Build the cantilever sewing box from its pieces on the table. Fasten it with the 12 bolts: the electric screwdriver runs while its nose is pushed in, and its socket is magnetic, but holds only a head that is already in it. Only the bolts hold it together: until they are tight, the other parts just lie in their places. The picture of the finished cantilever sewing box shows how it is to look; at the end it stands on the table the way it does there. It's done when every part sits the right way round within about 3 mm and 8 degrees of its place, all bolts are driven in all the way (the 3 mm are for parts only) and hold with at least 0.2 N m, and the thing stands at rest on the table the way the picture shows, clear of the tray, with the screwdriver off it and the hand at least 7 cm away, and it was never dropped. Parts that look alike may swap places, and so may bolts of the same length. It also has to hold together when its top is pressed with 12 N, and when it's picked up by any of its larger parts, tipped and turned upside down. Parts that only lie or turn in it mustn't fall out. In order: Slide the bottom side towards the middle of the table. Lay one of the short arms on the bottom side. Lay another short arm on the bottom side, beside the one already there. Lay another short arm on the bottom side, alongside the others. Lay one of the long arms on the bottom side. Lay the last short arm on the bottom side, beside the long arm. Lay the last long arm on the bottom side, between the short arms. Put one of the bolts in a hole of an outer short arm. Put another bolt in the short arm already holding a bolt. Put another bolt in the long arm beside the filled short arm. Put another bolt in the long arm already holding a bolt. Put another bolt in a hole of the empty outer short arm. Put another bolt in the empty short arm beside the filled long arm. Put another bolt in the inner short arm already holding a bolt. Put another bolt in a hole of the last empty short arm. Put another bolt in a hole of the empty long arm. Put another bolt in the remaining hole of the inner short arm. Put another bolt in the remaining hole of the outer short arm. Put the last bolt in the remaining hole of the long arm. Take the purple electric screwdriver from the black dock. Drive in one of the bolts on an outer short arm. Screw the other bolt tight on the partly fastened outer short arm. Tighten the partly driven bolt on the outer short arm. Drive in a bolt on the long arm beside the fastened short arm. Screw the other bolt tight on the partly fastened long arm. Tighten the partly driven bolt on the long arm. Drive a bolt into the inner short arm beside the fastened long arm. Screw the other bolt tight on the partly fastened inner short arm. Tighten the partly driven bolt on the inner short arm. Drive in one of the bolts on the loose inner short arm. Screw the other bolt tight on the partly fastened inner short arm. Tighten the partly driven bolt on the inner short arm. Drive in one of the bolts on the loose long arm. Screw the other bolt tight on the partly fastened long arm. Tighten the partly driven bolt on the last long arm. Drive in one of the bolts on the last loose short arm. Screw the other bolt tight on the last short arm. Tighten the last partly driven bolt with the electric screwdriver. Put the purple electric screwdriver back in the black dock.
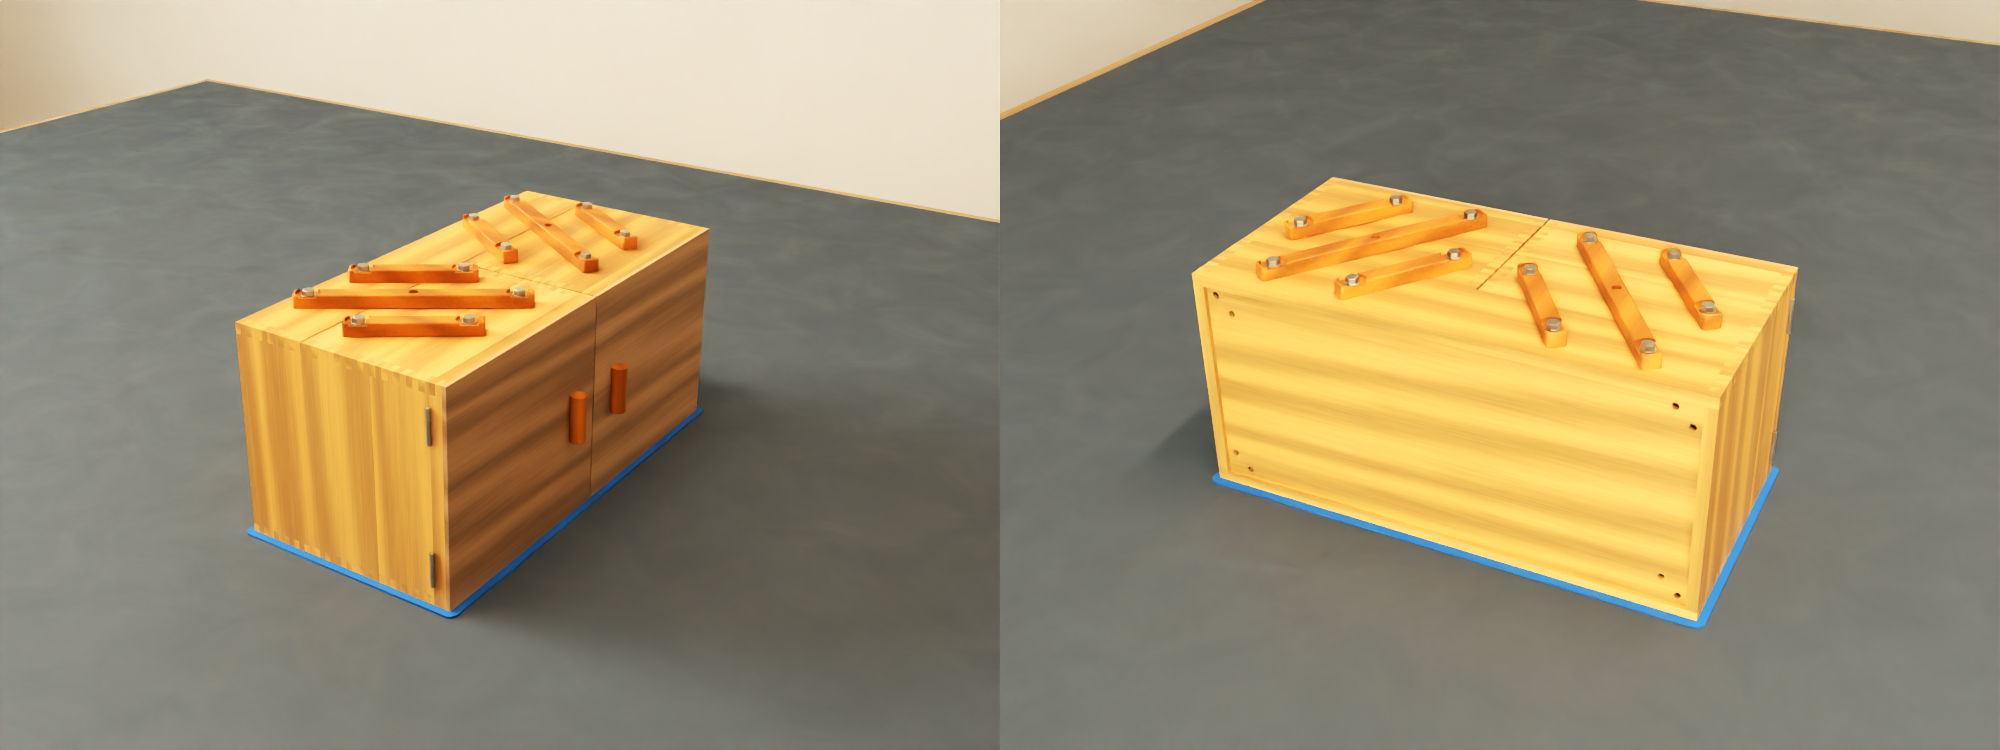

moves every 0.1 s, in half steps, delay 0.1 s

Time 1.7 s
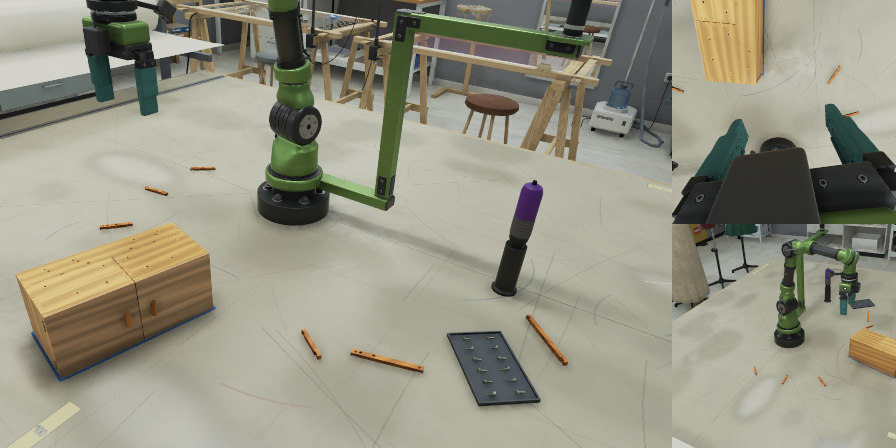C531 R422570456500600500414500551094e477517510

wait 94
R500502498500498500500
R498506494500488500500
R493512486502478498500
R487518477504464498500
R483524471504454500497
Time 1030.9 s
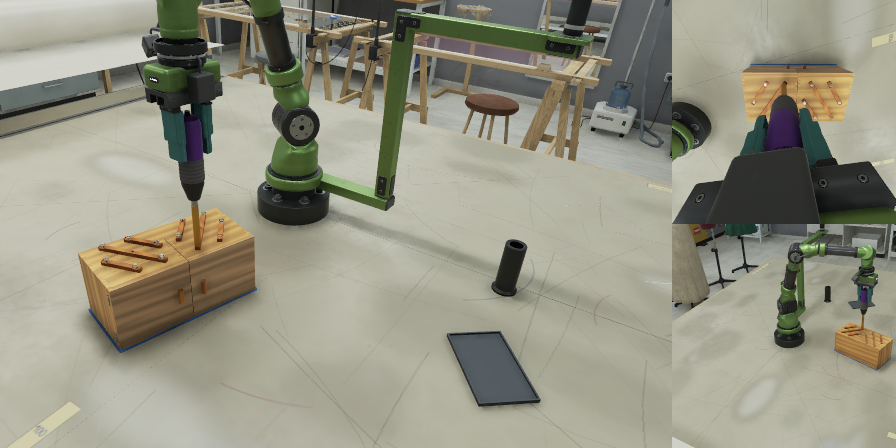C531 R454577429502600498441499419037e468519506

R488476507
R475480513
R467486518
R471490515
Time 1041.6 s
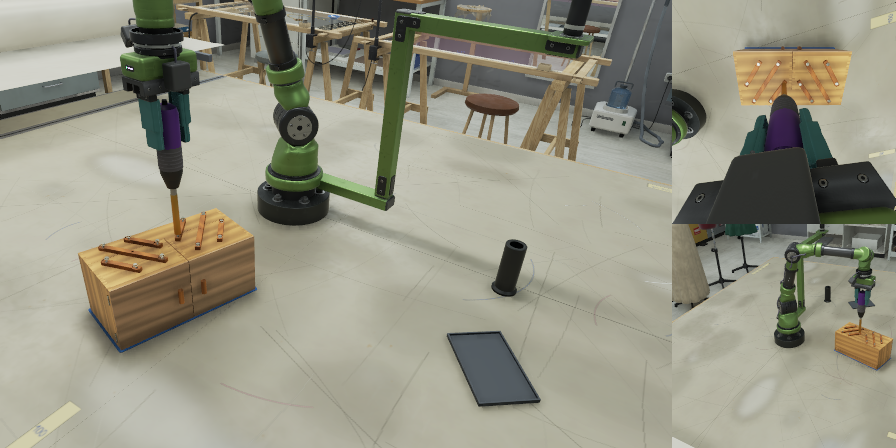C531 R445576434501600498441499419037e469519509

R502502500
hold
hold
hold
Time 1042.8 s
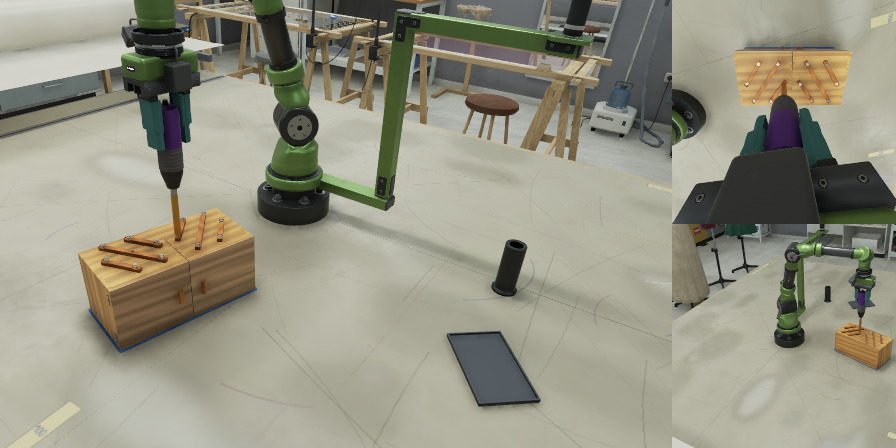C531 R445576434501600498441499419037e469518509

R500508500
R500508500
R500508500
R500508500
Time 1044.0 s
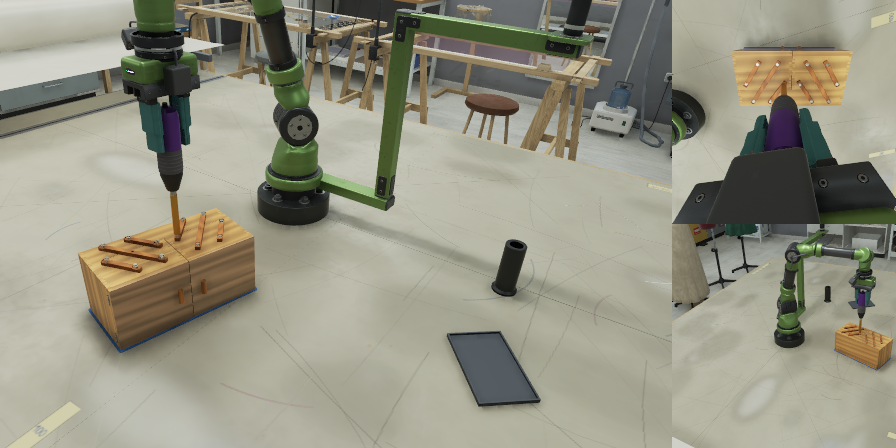C531 R445577434501600498441499419037e468519508

R500500500
R500500500
hold
hold
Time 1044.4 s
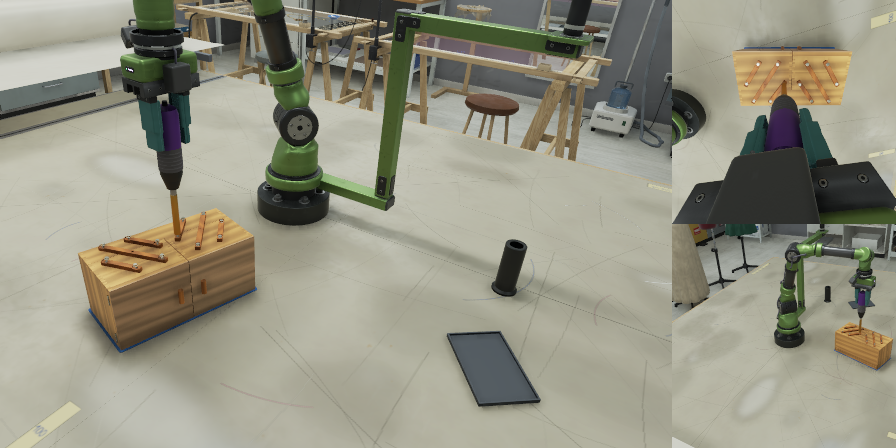C531 R445576434501600498441499419037e468519508

hold
hold
hold
hold
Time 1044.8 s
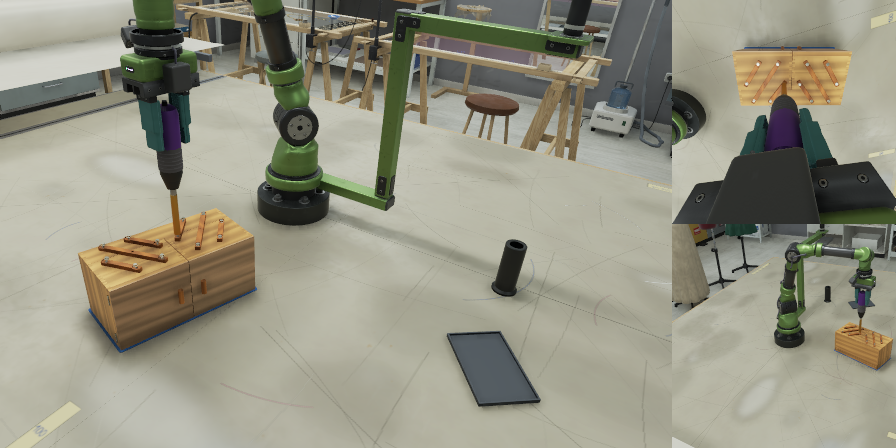C531 R445576434501600498441499419037e468519508

hold
hold
R502500500
R502498500
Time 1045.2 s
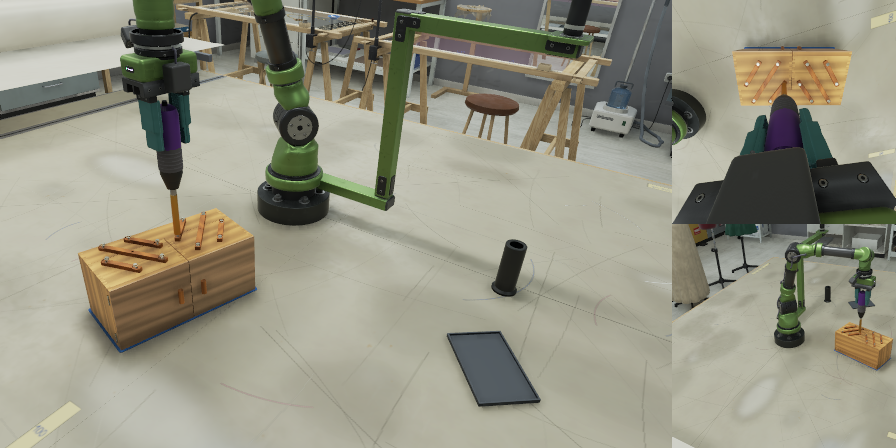C531 R445576434501600498441499419037e468519508

hold
R500500502
hold
R498500500
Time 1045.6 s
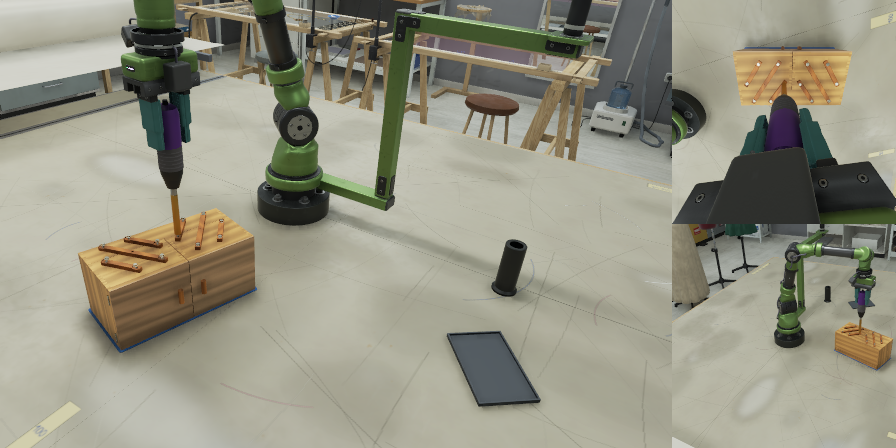C531 R445576434501600498441499419037e469519508

hold
R498500500
R498500500
hold
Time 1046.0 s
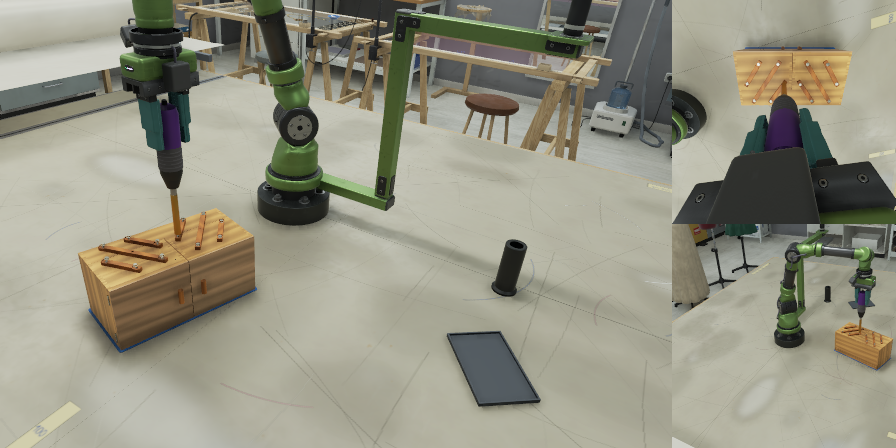C531 R445576434501600498441499419037e468519508

hold
R500502500
R502502500
hold
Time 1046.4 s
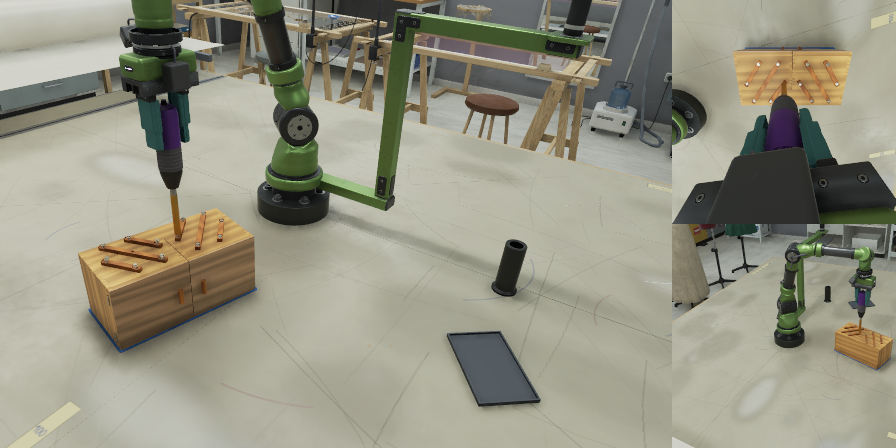C531 R444576434502600498441500419037e468519508

hold
hold
hold
hold
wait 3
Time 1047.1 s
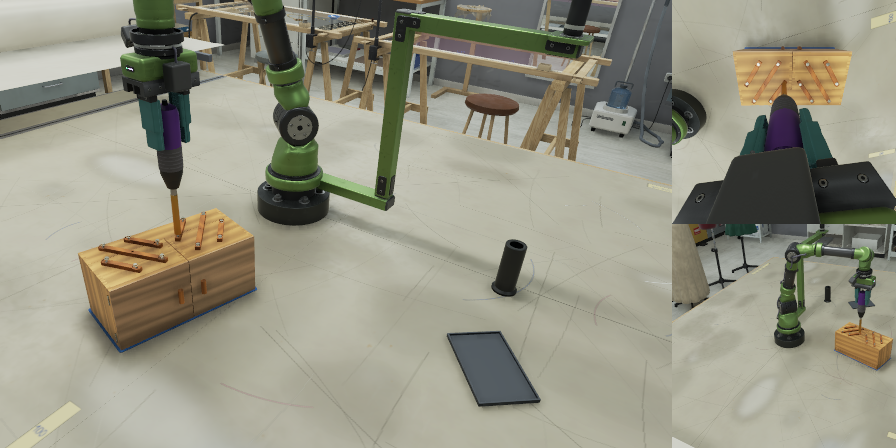C531 R445576434501600498441499419037e468519508

hold
R500504500
R500508500
R500508500
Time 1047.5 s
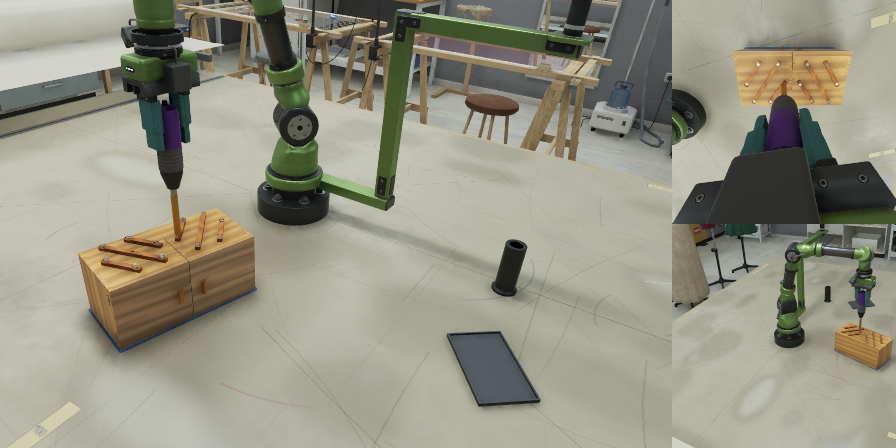C531 R445576434501600498441499419037e468519508

R500508500
R500508500
R500508502
hold
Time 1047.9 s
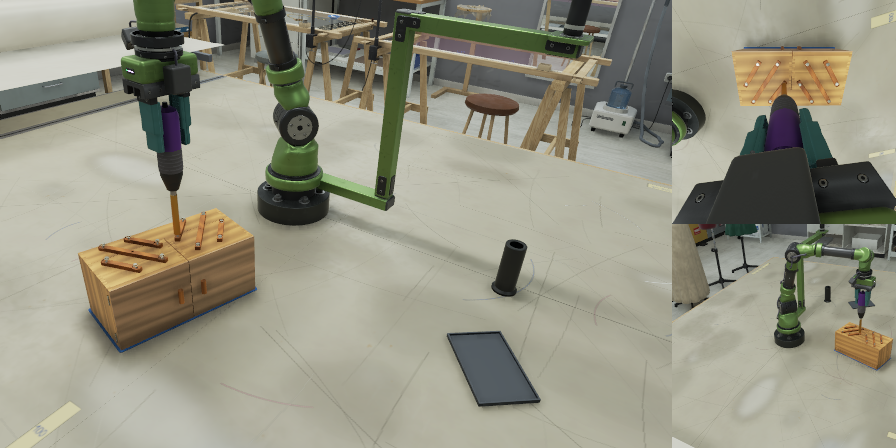C531 R445577434501600498441499419037e469519508

hold
R500508502
hold
hold
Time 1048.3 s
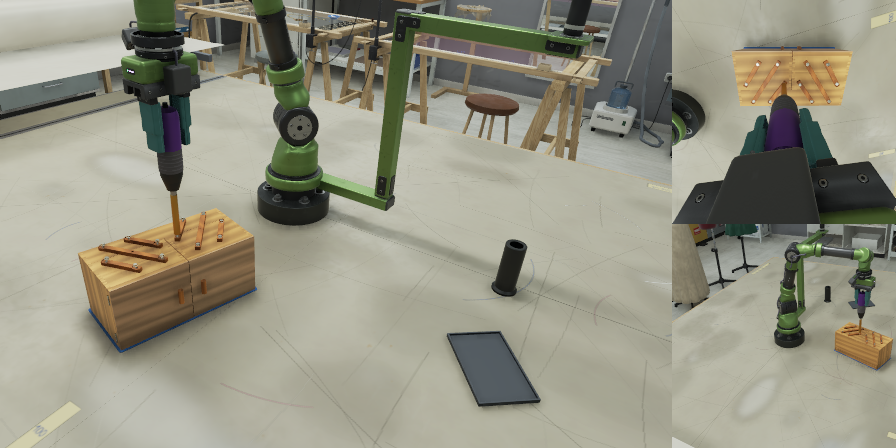C531 R445577434501600498441499419037e469518509

hold
R500506502
R500502502
R500500502
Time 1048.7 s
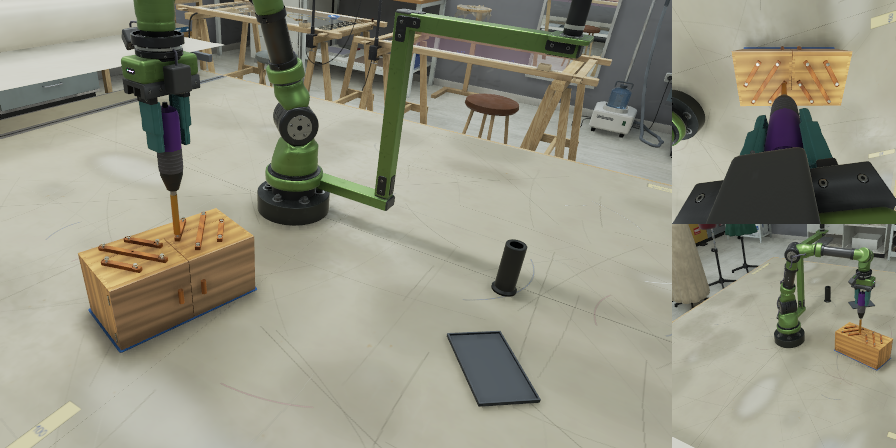C531 R445577434501600498441499419037e469518509

R500500500
hold
R498502500
hold
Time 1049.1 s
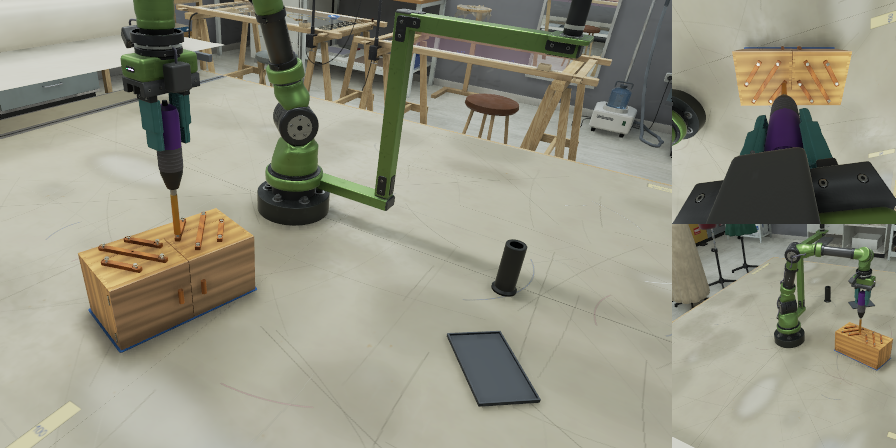C531 R445576434501600498441499419037e469518509

hold
hold
hold
hold
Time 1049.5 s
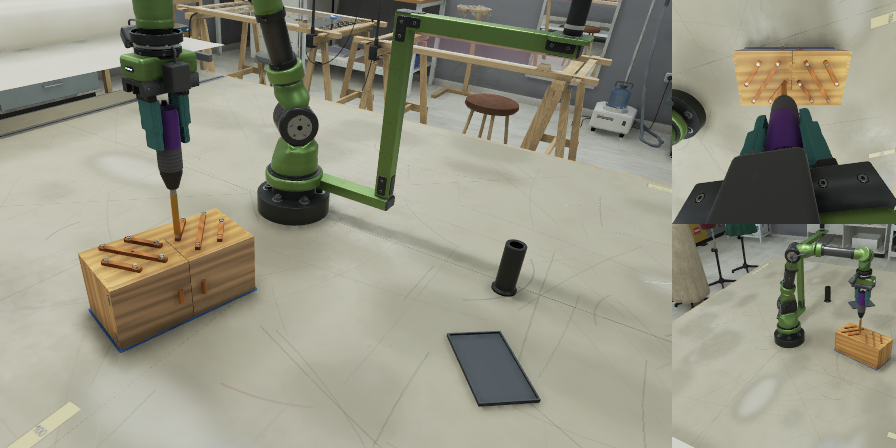C531 R444576434501600498441499419037e469519509

hold
R500500500
R502500500
hold
